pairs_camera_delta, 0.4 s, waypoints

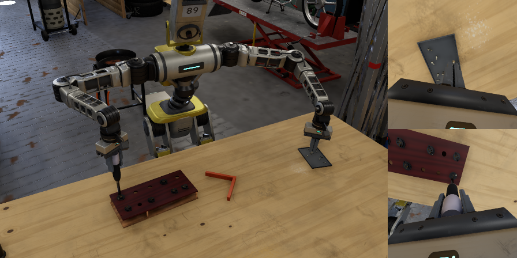R -284 132 1332, -1 84 55, -57 45 -69, 34. L 531 91 1646, -8 85 52, -97 -19 16, 2. Base. Camera 1794, 0 -84 -55

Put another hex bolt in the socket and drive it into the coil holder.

R: position x=+0 y=+6 z=+4 rotation rx=+0.0 ry=+0.1 rz=-0.3 grip=-34 | L: position x=-84 y=+12 z=-39 rotation rx=-8.1 ry=+1.6 rz=+15.5 grip=-1 | base forward=+0 left=+0 turn_left=+0.0
